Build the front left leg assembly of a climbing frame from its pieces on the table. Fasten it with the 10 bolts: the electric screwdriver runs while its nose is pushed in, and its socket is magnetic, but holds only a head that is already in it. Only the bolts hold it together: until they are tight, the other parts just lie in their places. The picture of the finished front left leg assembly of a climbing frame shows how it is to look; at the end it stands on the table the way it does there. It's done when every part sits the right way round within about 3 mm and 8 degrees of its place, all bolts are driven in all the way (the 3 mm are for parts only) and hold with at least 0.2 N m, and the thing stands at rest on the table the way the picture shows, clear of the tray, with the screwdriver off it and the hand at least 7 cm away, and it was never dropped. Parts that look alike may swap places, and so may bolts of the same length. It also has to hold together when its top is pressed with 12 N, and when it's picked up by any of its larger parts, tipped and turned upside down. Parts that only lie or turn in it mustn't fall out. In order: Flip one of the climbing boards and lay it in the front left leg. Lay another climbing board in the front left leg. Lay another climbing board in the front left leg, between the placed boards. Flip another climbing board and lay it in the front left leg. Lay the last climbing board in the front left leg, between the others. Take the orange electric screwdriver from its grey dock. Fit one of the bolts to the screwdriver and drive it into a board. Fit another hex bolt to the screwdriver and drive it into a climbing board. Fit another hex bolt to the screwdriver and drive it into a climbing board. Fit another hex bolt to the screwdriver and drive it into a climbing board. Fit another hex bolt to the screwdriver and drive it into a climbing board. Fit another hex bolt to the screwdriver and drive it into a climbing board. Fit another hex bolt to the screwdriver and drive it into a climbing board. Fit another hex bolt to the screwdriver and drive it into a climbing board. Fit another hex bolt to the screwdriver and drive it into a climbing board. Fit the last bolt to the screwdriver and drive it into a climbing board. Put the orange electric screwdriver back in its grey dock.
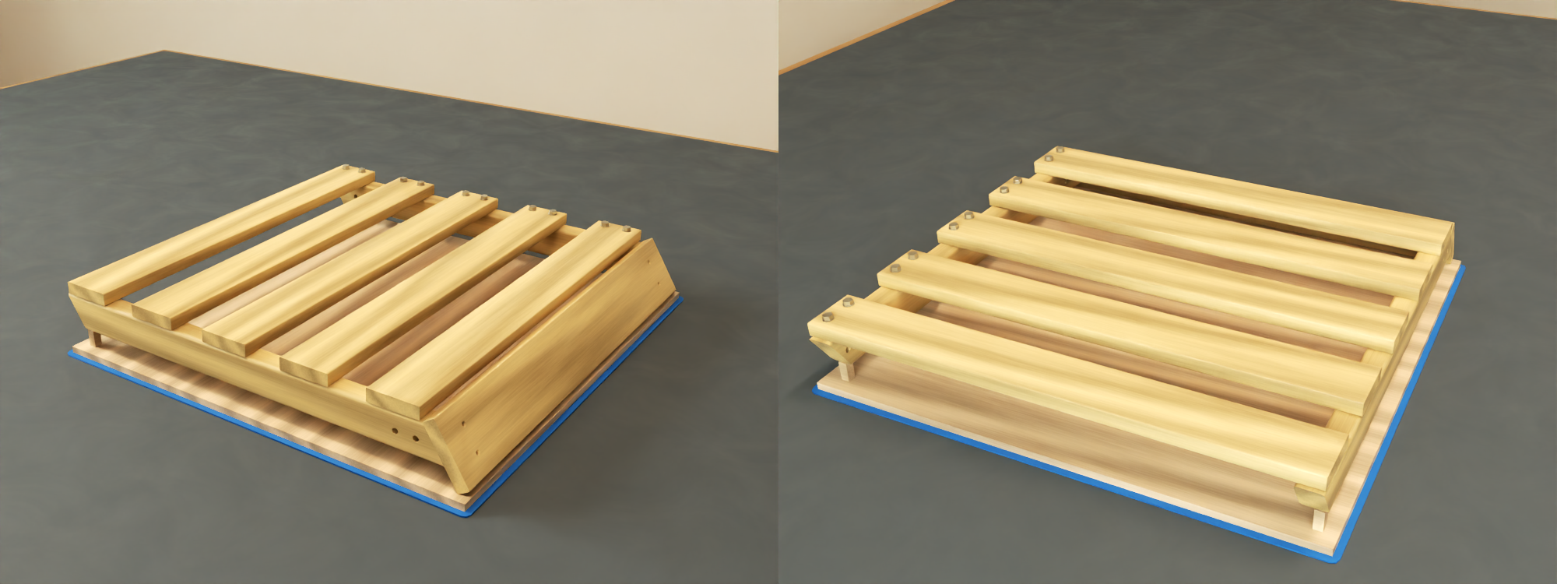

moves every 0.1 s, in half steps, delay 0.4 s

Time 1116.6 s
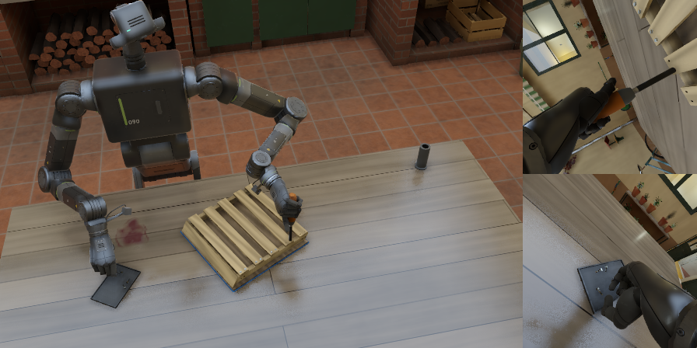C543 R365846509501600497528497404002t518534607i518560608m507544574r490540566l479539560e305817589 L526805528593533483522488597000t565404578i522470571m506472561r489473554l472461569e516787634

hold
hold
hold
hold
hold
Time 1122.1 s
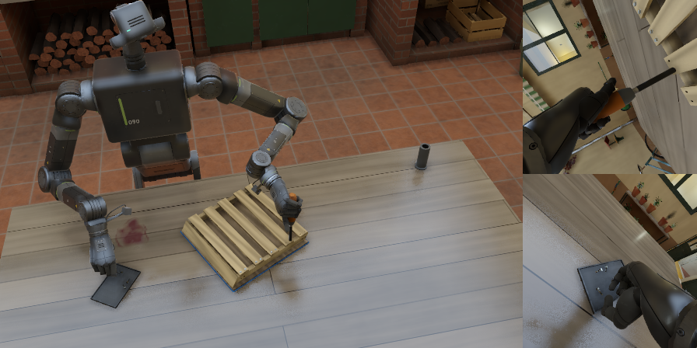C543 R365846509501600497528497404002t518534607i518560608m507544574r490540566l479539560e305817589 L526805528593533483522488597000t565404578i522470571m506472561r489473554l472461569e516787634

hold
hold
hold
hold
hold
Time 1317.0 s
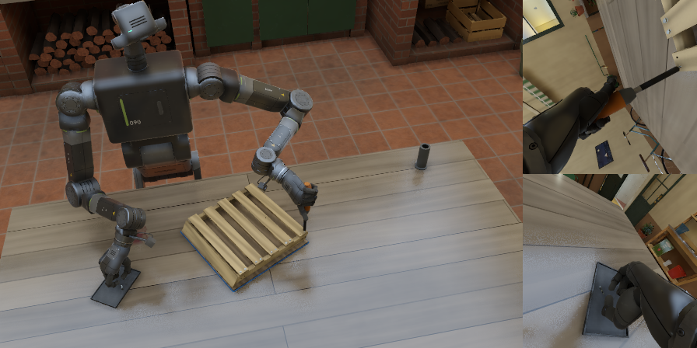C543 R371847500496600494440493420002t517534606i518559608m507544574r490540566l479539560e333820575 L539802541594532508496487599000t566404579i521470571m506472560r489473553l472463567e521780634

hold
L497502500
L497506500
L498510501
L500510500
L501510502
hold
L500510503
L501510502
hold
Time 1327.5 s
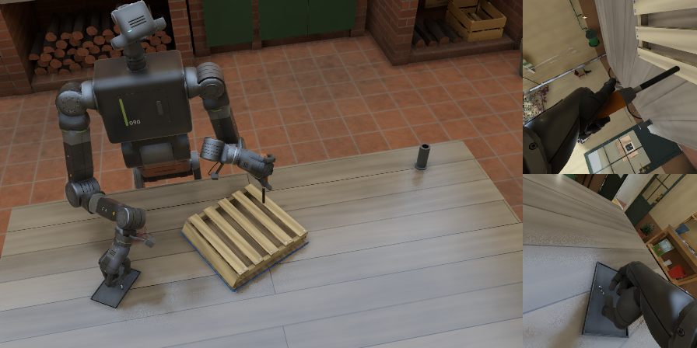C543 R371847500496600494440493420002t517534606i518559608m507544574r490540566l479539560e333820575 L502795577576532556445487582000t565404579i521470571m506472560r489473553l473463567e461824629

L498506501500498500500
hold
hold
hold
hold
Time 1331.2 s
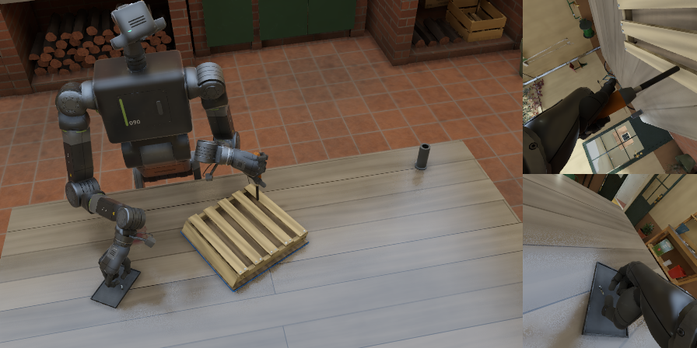C543 R371847500496600494440493420002t517534606i518559608m507544574r490540566l479539560e333820575 L497800585573531561440486578000t565404579i521470571m506472560r489473553l473463567e455823639

L504498502
L505498503
L505496503
L505498503
L505498503
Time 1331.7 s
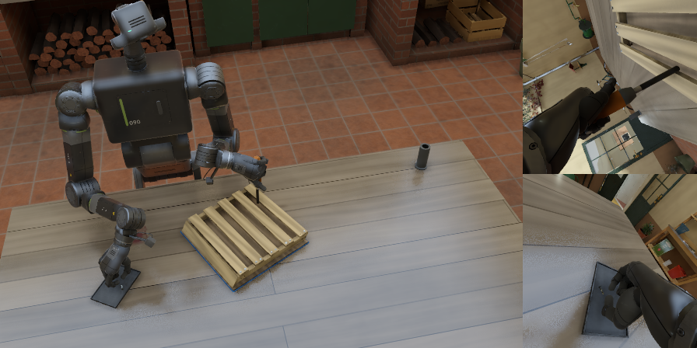C543 R371847500496600494440493420002t517534606i518559608m507544574r490540566l479539560e333820575 L497804585573531561440486579000t565404579i521470571m506472560r489473553l473463567e455823642

L505498503
L505498503
hold
hold
hold
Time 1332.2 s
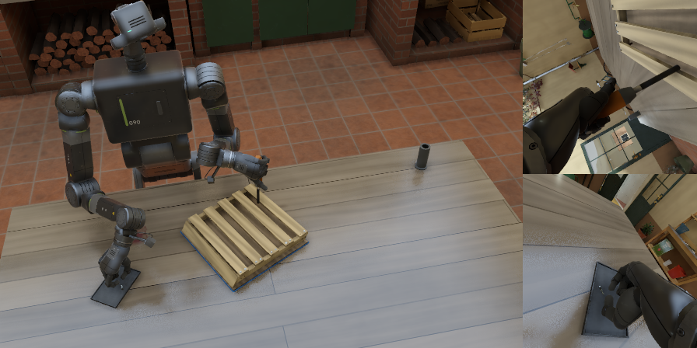C543 R371847500496600494440493420002t517534606i518559608m507544574r490540566l479539560e333820575 L498805586572532561440486579000t565404578i521470571m506472560r489473553l473463567e455822643

hold
hold
hold
hold
hold
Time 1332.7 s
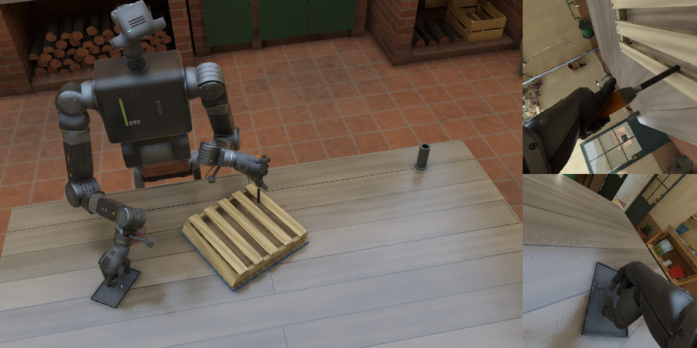C543 R371847500496600494440493420002t517534606i518559608m507544574r490540566l479539560e333820575 L498805586572532561440486579000t565404578i521470570m506472560r489473553l473463567e456822644

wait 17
L503498500
L504498502e511498504
hold
hold
hold
hold
hold
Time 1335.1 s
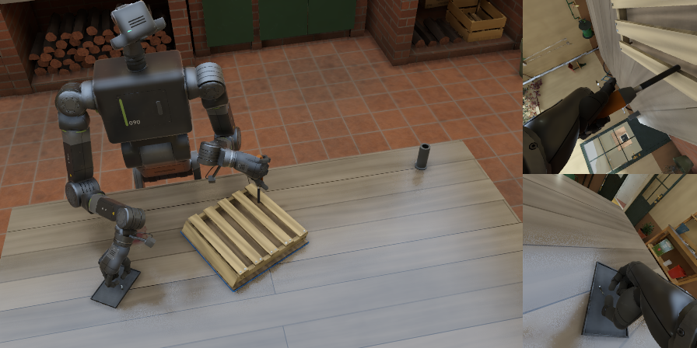C543 R371847500496600494440493420002t517534606i518559608m507544574r490540566l479539560e333820575 L499805586572532561440486579000t565404578i521470570m506472560r489473553l473463567e456822644

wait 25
L504498502
hold
L504498502
hold
L504498502
hold
L504498502
hold
hold
hold
hold
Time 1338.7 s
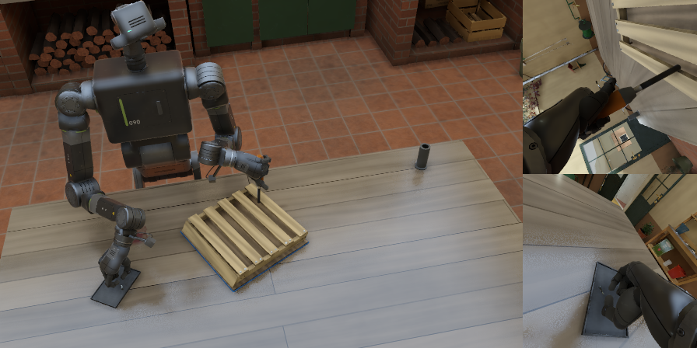C543 R371847500496600494440493420002t517534606i518559608m507544574r490540566l479539560e333820575 L499805586572533561440486579000t565404578i521470570m506472560r489473553l473463567e457822644

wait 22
L505498503
hold
L505498503
L505498503
hold
L505498503
L504498502
hold
hold
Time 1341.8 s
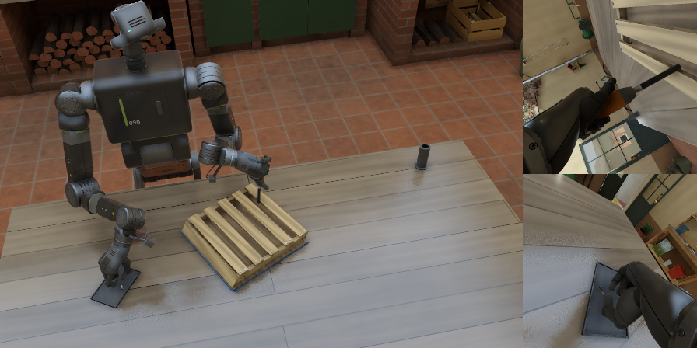C543 R371847500496600494440493420002t517534606i518559608m507544574r490540566l479539560e333820575 L499805587572533561440486579000t565404578i521470570m506472560r489473553l473463567e457822644

hold
hold
hold
hold
hold
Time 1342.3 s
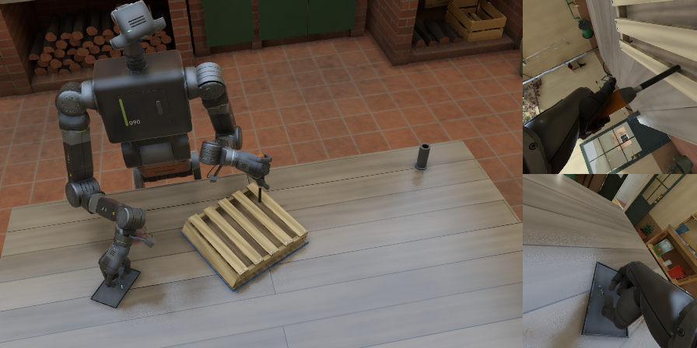C543 R371847500496600494440493420002t517534606i518559608m507544574r490540566l479539560e333820575 L500805587572533561440486579000t565404578i521470570m506472560r489473553l473463567e457822645

hold
hold
hold
hold
hold
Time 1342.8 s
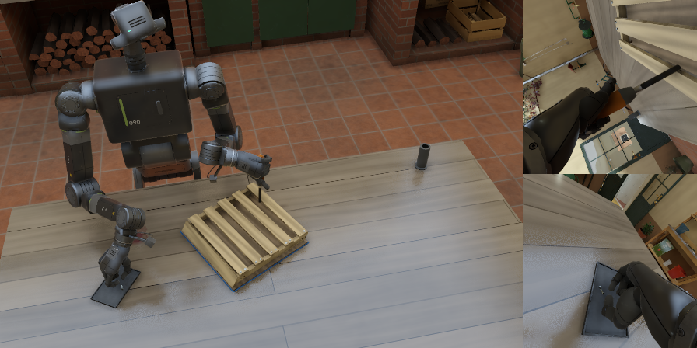C543 R371847500496600494440493420002t517534606i518559608m507544574r490540566l479539560e333820575 L500805587572532561440486579000t565404578i521470570m506472560r489473553l473463567e457822645

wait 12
L499498498
L496498495
L492498493
L492498493
L493494495
L496486498
L497474500
L497468497
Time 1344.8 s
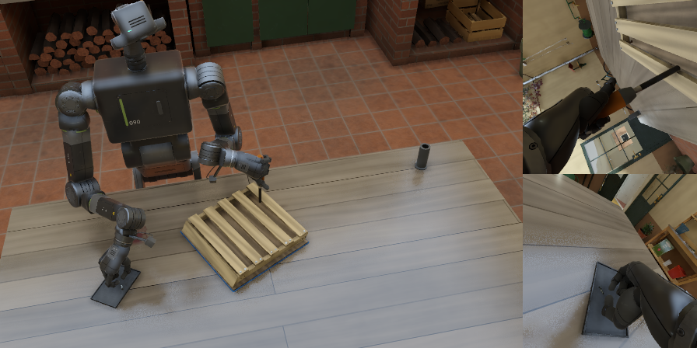C543 R371847500496600494440493420002t517534606i518559608m507544574r490540566l479539560e333820575 L499804587573532561440486579000t565404578i521470570m506472560r489473553l473463567e457822644

L498476494
L499488496
hold
hold
hold
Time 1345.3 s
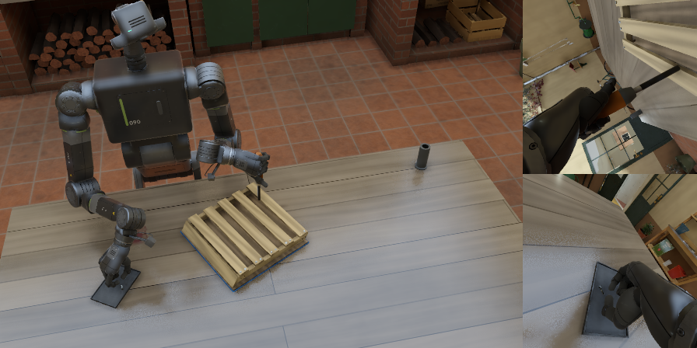C543 R371847500496600494440493420002t517534606i518559608m507544574r490540566l479539560e333820575 L498800586573531561440486579000t565404578i521470571m506472560r489473553l473463567e456823640

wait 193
B497500500
B489500500
B476501500
B462501500
B452501500
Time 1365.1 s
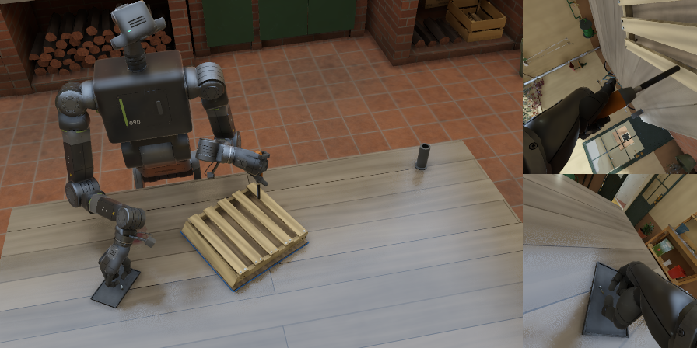C543 R371847500496600494440493420002t517534606i518559608m507544574r490540566l479539560e333820575 L498799586573531561440486579000t565404578i521470571m506472560r489473553l473463567e456823639

B446501501
B444501501
B445501500
B452501500
B461501500
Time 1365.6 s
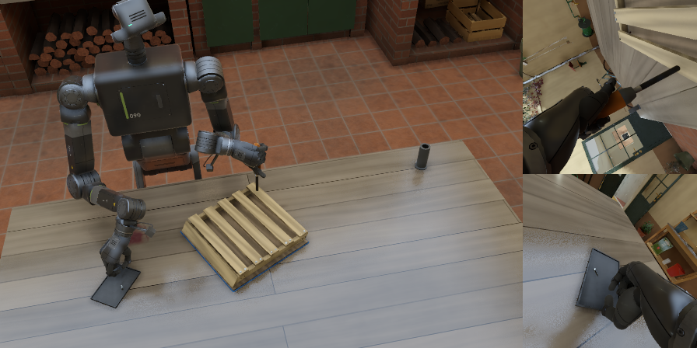C543 R369847514496600494440493420002t517534606i518559608m507544574r490540566l479539560e330820589 L496799599573531561440486578000t565404578i521470571m506472560r489473553l473463567e454823654

B473501500
B487500500
hold
hold
hold
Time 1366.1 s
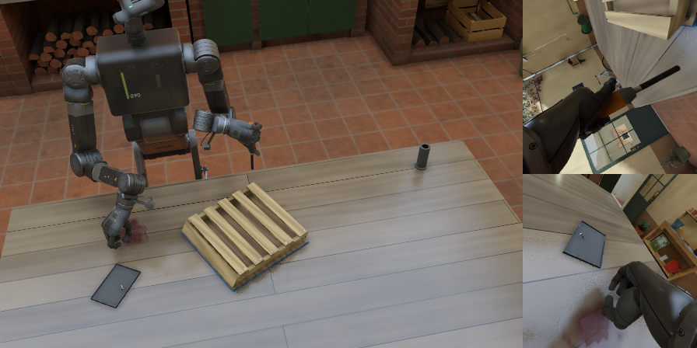C543 R365846541496600493440492420002t517534606i518559608m507544574r490540566l479539560e326820614 L492799627573531561440487579000t565404578i521470571m506472560r489473553l473463567e450823679

hold
hold
hold
hold
hold
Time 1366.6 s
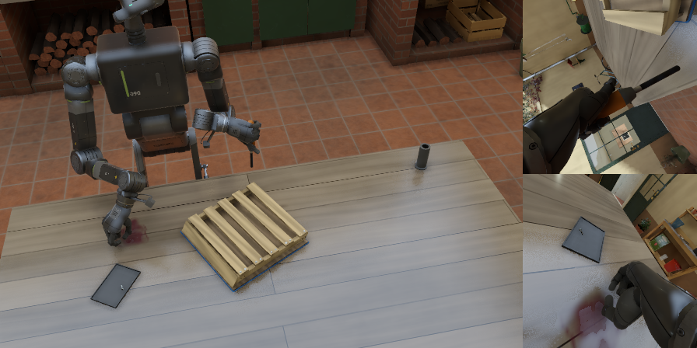C543 R364847542496600494440493420002t517534606i518559608m507544574r490540566l479539560e326820617 L491799628573531561440486578000t565404578i521470571m506472560r489473553l473463567e449823682

hold
hold
hold
hold
hold
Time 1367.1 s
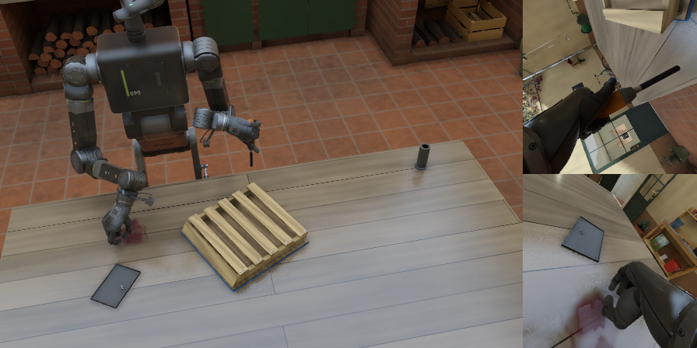C543 R364847543496600494440493420002t517534606i518559608m507544574r490540566l479539560e326820617 L491799629573531561440486578000t565404578i521470571m506472560r489473553l473463567e449823682

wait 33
L500498497
L507498484498506501500
L514496466498514504500
L523492443497526505500
L531488424495536507500
L534482411495544507500e553494473
L532482405497548503500
L527482402499550498500
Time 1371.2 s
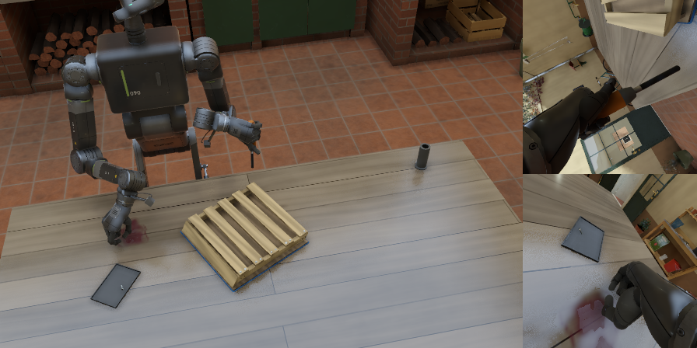C543 R364847543496600494440493420002t517534606i518559608m507544574r490540566l479539560e326820617 L493799626575532558443486581000t565404578i521470571m506472560r489473553l473463567e450823681

L522484408499552498500
L518488427498556501500
L515496452498562504500
L510502474497568503500
L502506490496568498500
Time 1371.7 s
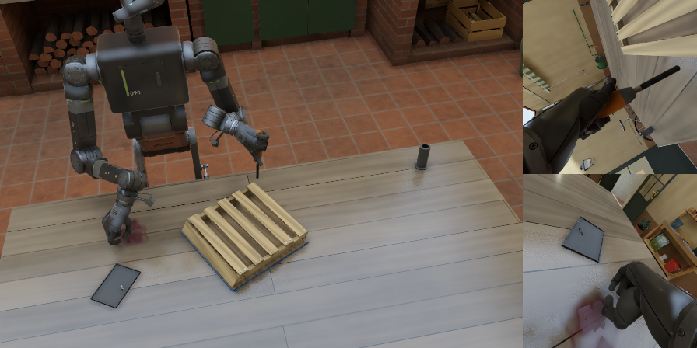C543 R364847543496600494440493420002t517534606i518559608m507544574r490540566l479539560e326819617 L501796602590535527476486596000t565404578i521470571m506472560r489473553l473463567e462822674

L493510498496556495500
L489516499496540495500
L492518496497522497500
L495516497
L499508498
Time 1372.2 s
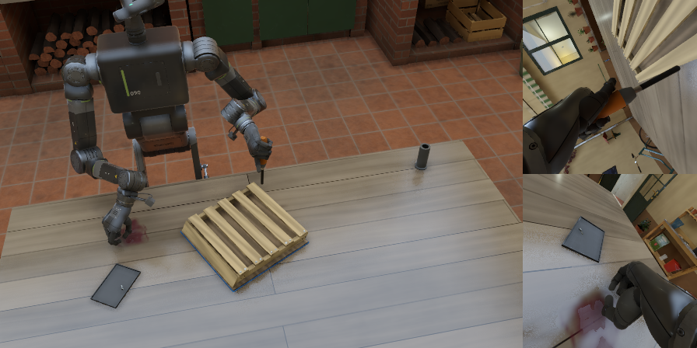C543 R364847543496600494440493420002t517534606i518559608m507544574r490540566l479539560e326819617 L504796587591534477529487595000t565404578i521470570m506472560r489473553l473463567e481810691

hold
hold
L497498500503500500500
hold
hold
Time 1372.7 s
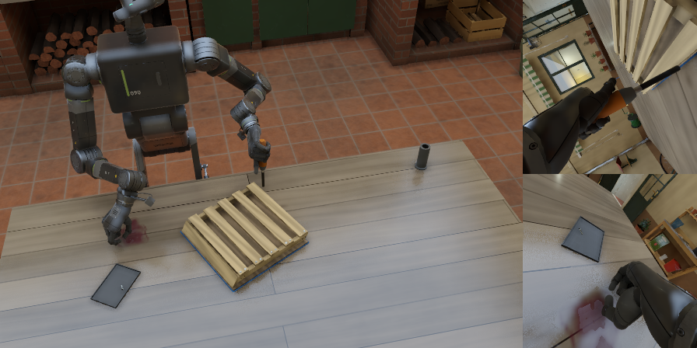C543 R364847543496600494440493420002t517534606i518559608m507544574r490540566l479539560e326819617 L503800586586531460546488588000t565404578i521470570m506472560r489473553l473463567e484803702

hold
hold
hold
hold
hold
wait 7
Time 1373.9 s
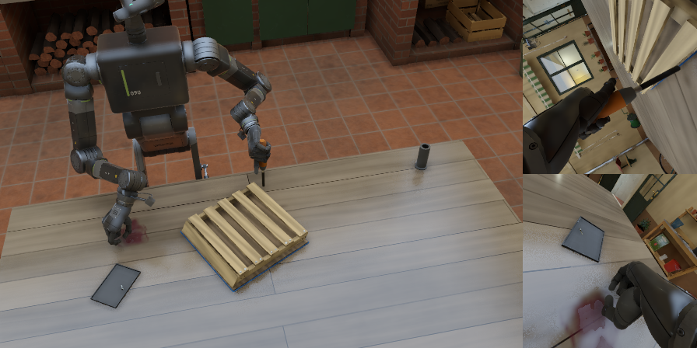C543 R364847543496600494440493420002t517534606i518559608m507544574r490540566l479539560e326819617 L503800587586532460546487588000t565404578i521470570m506472560r489473553l473463567e484803702

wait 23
L497502497
L497508497
L496516498
L497518500
L497512500
L499504498
L496500495
L493498495
L491498495
